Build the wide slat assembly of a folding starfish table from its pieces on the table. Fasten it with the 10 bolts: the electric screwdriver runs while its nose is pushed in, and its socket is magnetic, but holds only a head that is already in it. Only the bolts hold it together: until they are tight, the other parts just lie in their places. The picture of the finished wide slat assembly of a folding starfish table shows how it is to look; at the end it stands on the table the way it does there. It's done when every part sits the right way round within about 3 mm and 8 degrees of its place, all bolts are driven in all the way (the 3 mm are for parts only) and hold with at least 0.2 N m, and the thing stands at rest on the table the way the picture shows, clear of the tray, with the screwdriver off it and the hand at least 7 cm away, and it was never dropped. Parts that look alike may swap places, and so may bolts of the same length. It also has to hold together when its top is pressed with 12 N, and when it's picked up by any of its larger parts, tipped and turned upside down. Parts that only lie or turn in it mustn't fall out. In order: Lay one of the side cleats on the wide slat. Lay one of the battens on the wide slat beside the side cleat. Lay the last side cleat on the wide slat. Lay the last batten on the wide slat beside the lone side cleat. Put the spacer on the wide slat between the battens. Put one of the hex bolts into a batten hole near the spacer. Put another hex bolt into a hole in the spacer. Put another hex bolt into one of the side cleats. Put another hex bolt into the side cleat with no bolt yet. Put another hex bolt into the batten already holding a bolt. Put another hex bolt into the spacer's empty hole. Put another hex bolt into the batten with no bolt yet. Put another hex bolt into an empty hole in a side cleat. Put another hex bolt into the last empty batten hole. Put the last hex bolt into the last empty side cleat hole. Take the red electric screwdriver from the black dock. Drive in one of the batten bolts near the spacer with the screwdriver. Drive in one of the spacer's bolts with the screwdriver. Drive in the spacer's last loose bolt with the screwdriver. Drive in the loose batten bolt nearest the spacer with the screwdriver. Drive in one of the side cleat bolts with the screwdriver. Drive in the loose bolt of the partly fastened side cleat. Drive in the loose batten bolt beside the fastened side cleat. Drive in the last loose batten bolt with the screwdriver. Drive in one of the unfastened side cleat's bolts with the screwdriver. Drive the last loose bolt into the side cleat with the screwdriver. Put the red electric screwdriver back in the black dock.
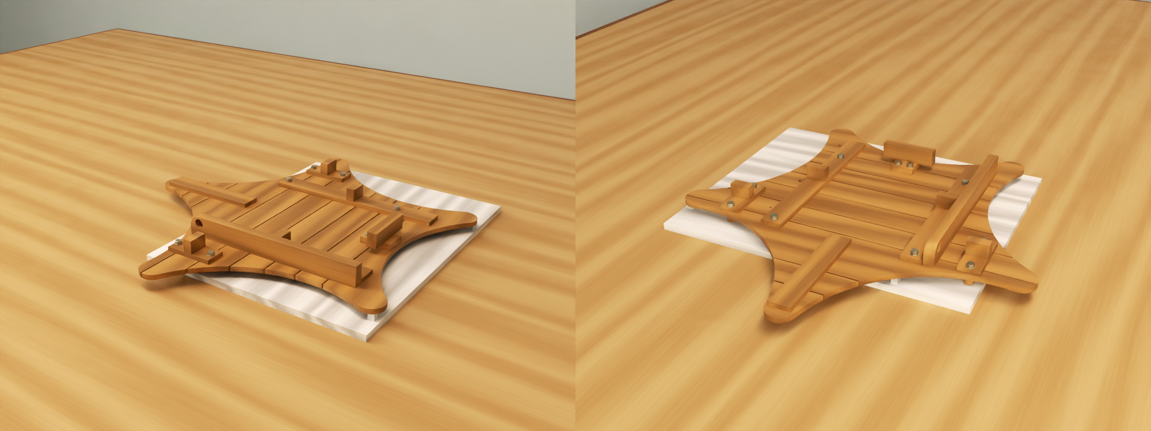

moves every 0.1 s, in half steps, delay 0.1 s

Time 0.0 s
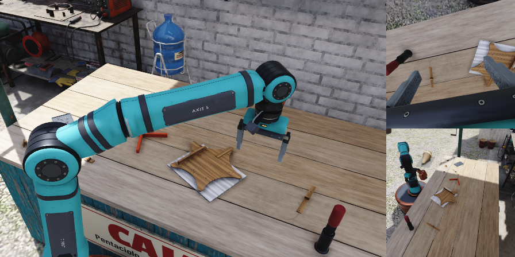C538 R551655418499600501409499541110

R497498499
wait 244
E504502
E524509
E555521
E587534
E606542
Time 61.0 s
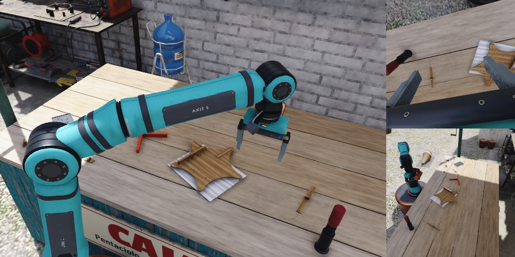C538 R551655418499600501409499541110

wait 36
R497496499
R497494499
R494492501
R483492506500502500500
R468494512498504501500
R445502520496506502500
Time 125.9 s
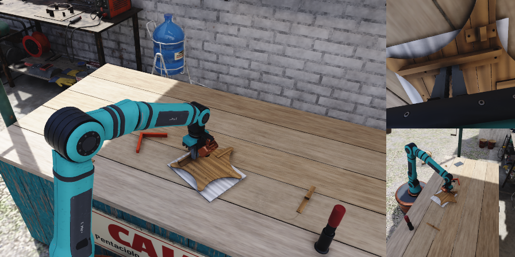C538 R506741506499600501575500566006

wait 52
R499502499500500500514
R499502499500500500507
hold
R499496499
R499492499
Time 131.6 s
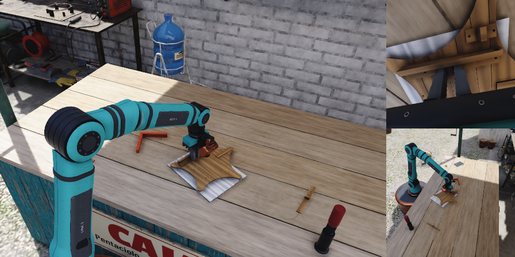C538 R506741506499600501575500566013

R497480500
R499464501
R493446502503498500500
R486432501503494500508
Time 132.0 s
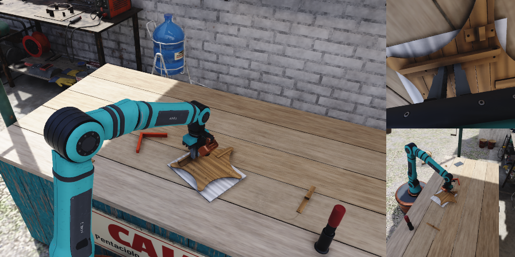C538 R506739506499600501575501566013

R472426499500488500500
R459428498500482500500
R442442498500474500500
R428456496500466500500
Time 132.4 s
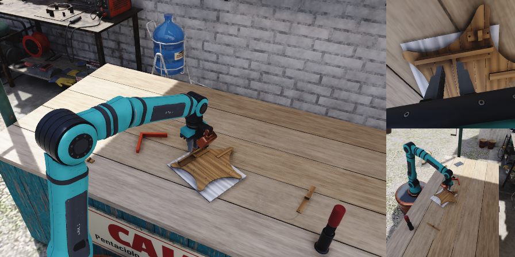C538 R504729506499600501572500570021

R415472497500460500500
R406482500500456500500
R403486500500454500500
R403486500500454500500
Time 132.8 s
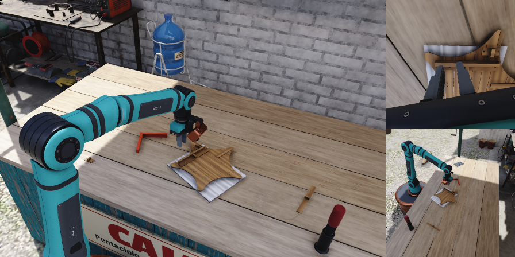C538 R490722506499600501554500584021

R406484499500454500500
R408488501500454500500
R408488499500454500500
R405488498500454500500
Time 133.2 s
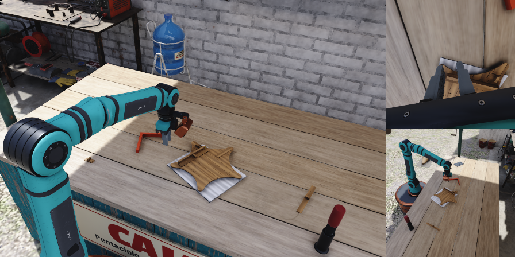C538 R474720506499600500529500596021

R403488496500454502500
R402490493500454502500
R403494493500454502500
R404496490500454500500
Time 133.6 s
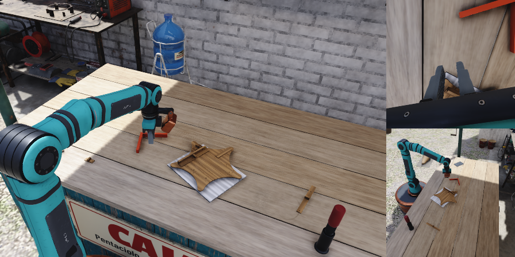C538 R458718506499600500502500600021

R406498492500456500500
R406502493500456500500
R406508493500454502500
R405510493500454502500
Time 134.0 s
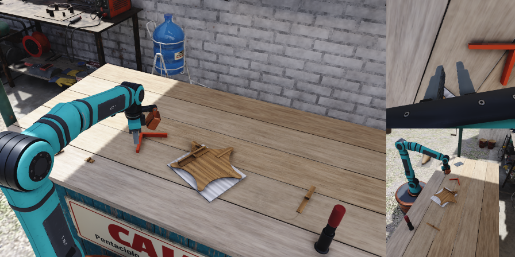C538 R444718505500600500479500598021

R406512492499454502500
R408512493500454500500
R409516496500454500500
R407520497500454500500
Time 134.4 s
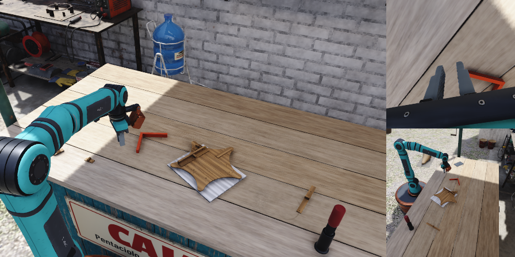C538 R426721504500600499450501587021

R406530497500456500500
R406538498502456501500
R406544497500456503500
R407546500500454503500
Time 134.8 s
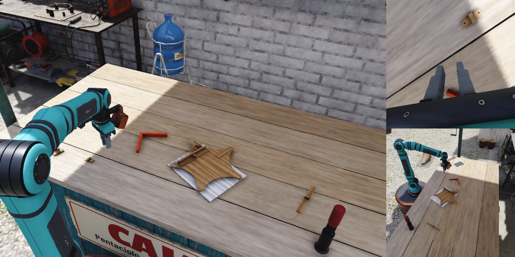C538 R412724503501600499431501573021

R415548500498458501500
R426546501501464502500
R441544498501472502500
R457538497501480502500
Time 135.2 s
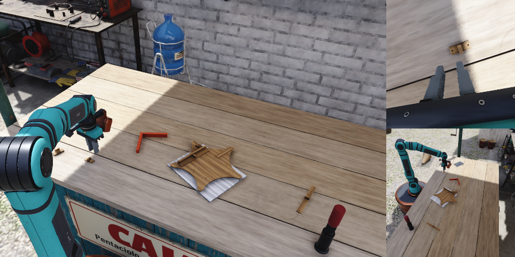C538 R395733503501600499414501551021

R474528498500488500500
R490518498500494500500
R499510498
hold
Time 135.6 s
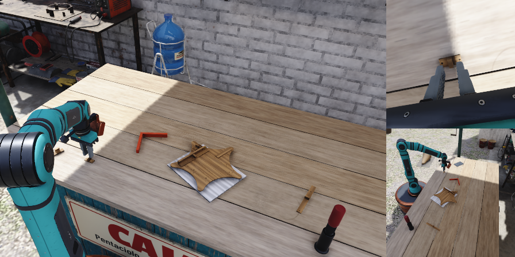C538 R390739503501600499409501542021

hold
hold
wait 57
R498500496501500502500
R497504495503498501500
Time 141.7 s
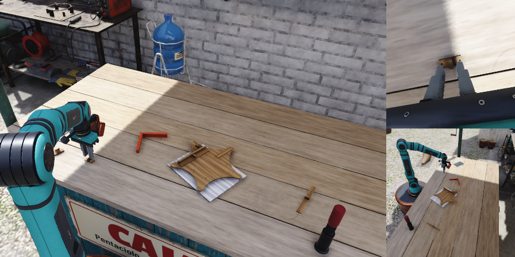C538 R390740503500600499409501542021

R499510494
R500516496
R499518498501500502500
R499520498
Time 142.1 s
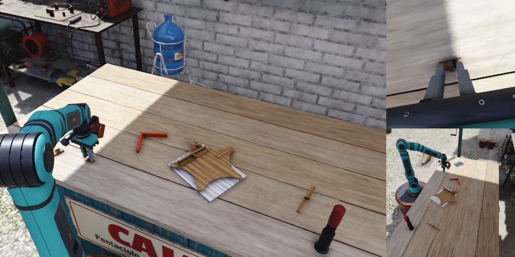C538 R389742503500600500409500541021

R501514497
R501508497500500500478
hold
hold
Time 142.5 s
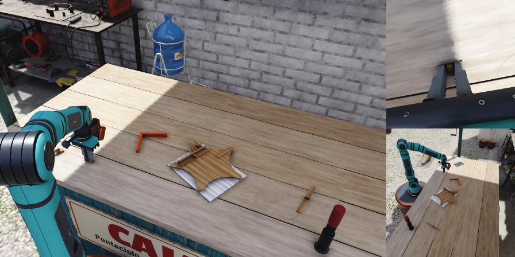C538 R389745503499600500409500541007

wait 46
R502494499
R502488499
R512484497500504500500
R524480494500510500500
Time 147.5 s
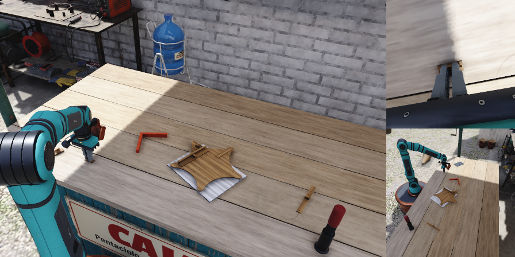C538 R389745503500600500409500541006

R544478491500518500500
R565476487500524500500
R587478485500532500500
R604480485500538500500
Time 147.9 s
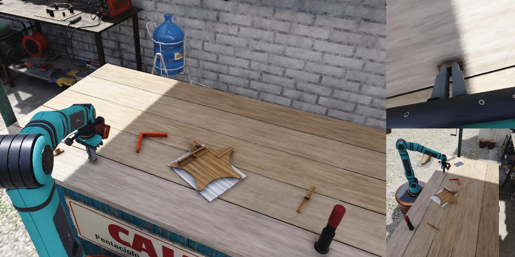C538 R394741502499600500412499547006

R615480485499542498500
R619478484499544498500
R621476481500546497500
R623474479500546497500
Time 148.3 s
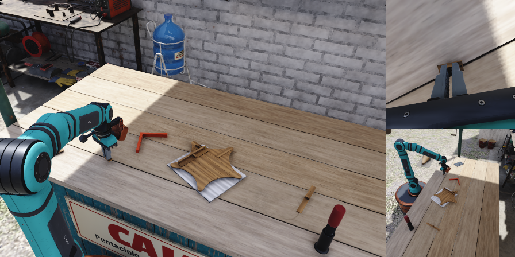C538 R414738500498600500426499568006

R624478480500546497500
R625482481500546497500
R626488482501546498500
R628490483501546498500
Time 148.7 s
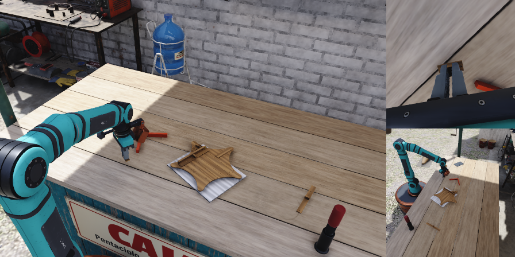C538 R434734497499600500448499585006

R629492482501546498500
R630492483499546497500
R628490483499546497500
R625488484499546498500
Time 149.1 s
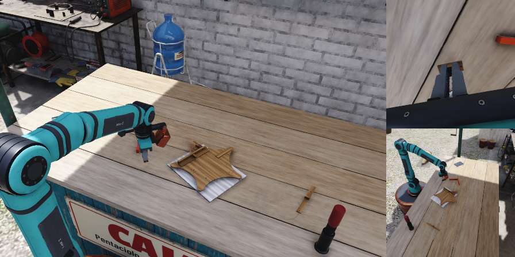C538 R453733495498600501469498595006

R626490484500546498500
R628492484500546498500
R628494482500546498500
R624494481500546498500
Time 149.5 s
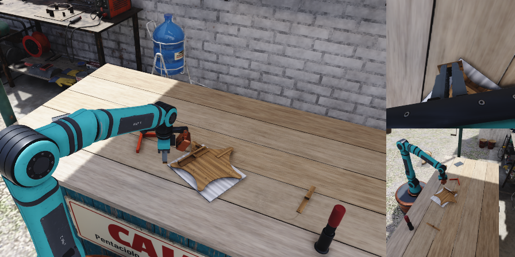C538 R474732492499600501496499600006

R623494483500546498500
R623496486500546498500
R624498488500546498500
R623502488499546498500
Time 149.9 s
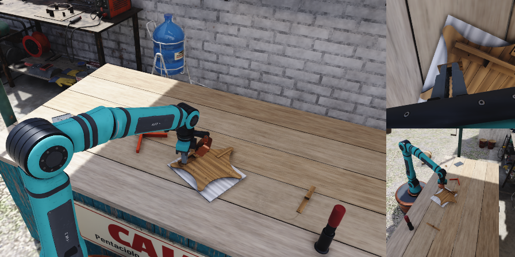C538 R498731489499600502526498597006

R624504487501546497500
R624510489501546497500
R622514488501546497500
R617518486499544498500
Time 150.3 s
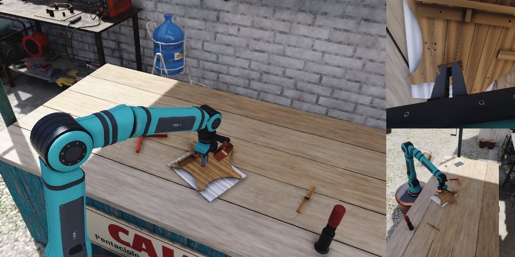C538 R519732487500600502551498586006

R605518486499540498500
R588520489499534498500
R566518493500524497500
R545516495501516499500
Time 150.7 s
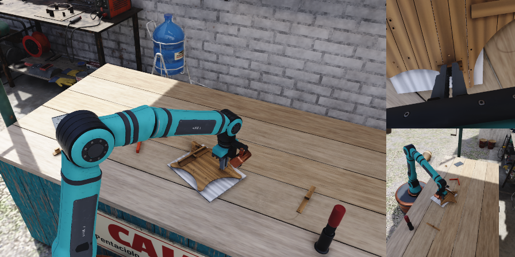C538 R538736485501600501570499571006

R525514497501510499500
R508512497
hold
R498502499
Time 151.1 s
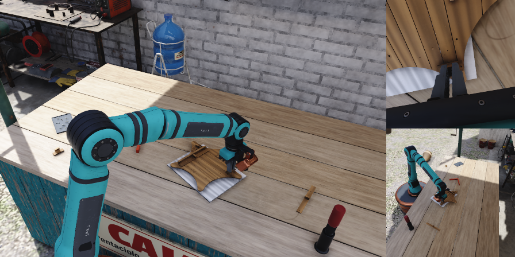C538 R544739485501600502575498566006

hold
hold
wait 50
R497500500499500502500
R497502500497498503500
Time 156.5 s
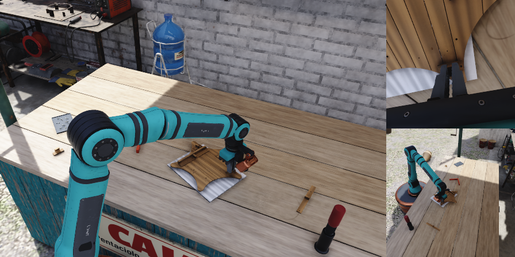C538 R544739484501600502575498566006

R497506500
R497508500
R497506500
hold
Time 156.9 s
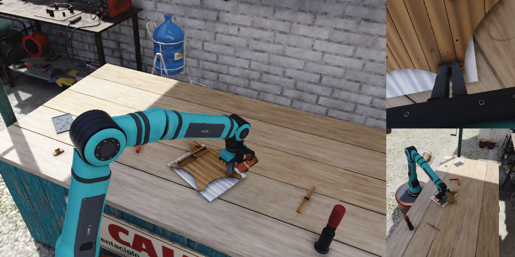C538 R544740485500600501575500566006

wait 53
R497502500500500500514
R497502500500500500507
hold
hold
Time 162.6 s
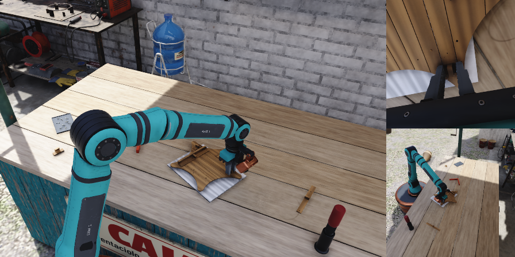C538 R544741485500600500575500566020

R497496497
R497492497
R500482497
R500468497
R505456494
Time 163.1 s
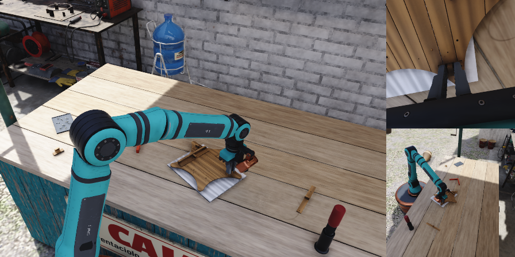C538 R544740485500600500575500566013

R516448490
R534446482500498500508
R558452474500496500500
R580462464500494500500
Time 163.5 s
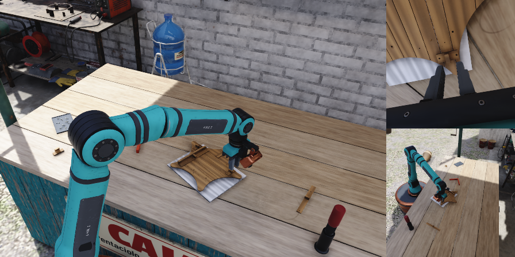C538 R548732483500600501574500567021

R600474458499492499500
R613482451499490499500
R617488448499490499500
R618492445500490500500
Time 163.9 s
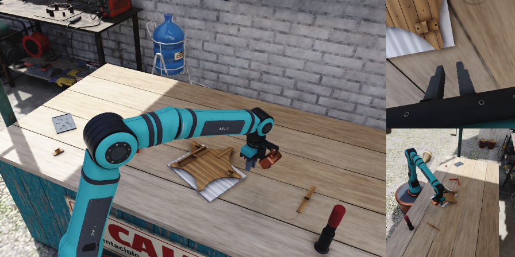C538 R565728476500600500571500570021

R619494444499490499500
R618496447499490499500
R616498448499490499500
R616502449499490499500
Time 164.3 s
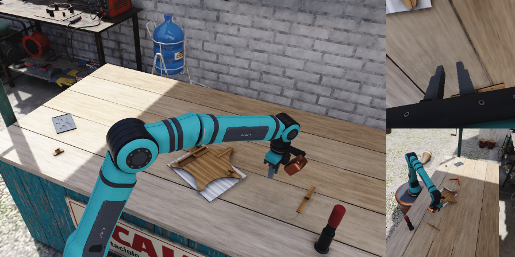C538 R585727467500600500567500574021

R617502448499490499500
R612506449499490498500
R604516453499492498500
R587530461500492500500
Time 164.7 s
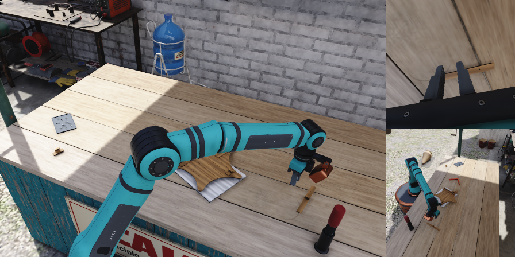C538 R605728458500600500562500578021

R566540471
R543546480500496500500
R523546488
R508540494
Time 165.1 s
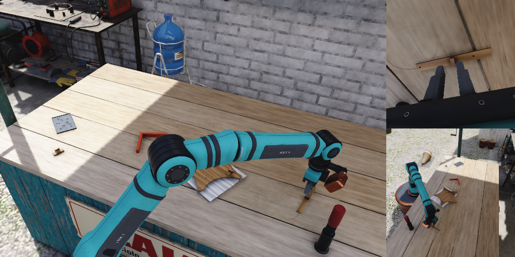C538 R616735454499600500560501580021

R502528499
R500514500
hold
hold
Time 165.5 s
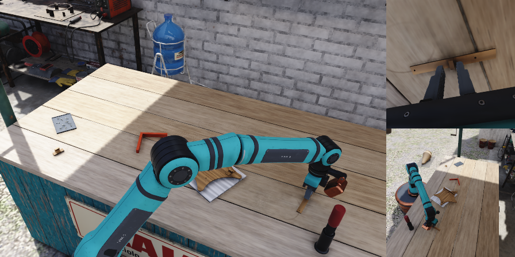C538 R617740453499600499560501580021

R497498500
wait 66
R498500501500500497500
R500506503
R498512501
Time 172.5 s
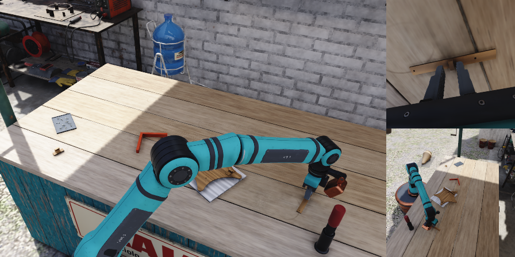C538 R617741453500600499560500580021

R498516501
R497516500
R497510500
R499504498500500500478
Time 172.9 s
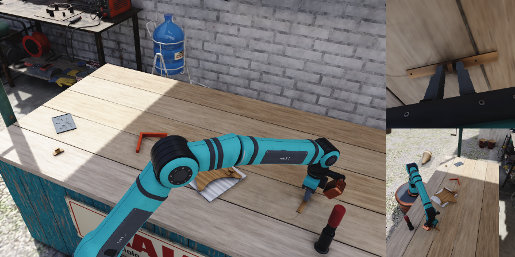C538 R617744454501600500560500580021

hold
hold
hold
R497496500
hold
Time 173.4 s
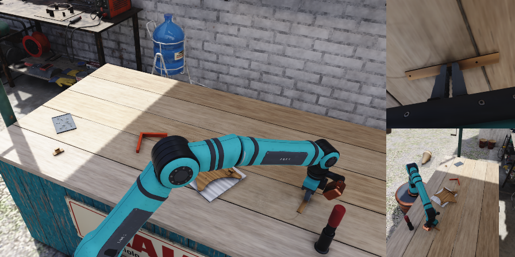C538 R617745454501600500560500580006

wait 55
R497494500
R497490500
R493484500500496500500
R488478504500492500500
R479472508500484500500
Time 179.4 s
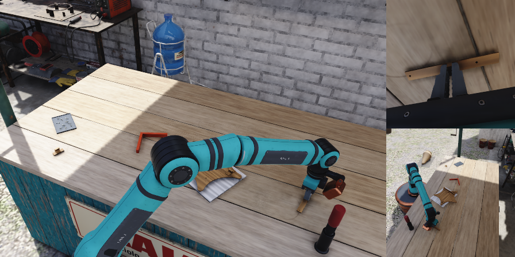C538 R617743454500600500559500581006

R471470511500476500500
R463472513500468500500
R456474513500460500500
R451478514500456500500
